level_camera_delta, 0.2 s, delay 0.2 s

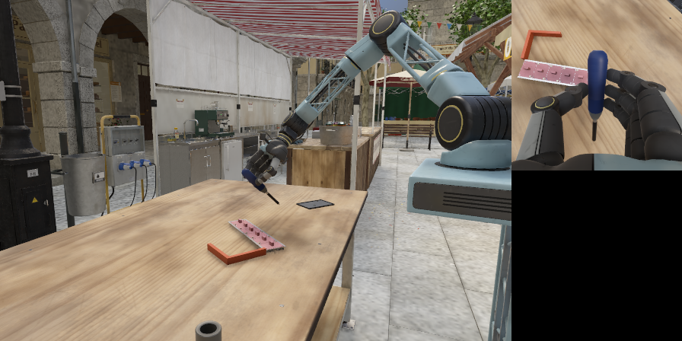R 1 246 1289, -57 74 -36, -53 0 85, 25, tips 0 -26 176, 30 23 178, 0 23 178, -30 23 177. Base. Camera 1177, 0 16 99, 100 0 0

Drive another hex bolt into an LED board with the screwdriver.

R511476459481476523485t500524490i500487495m500489497r500486495 B500500500
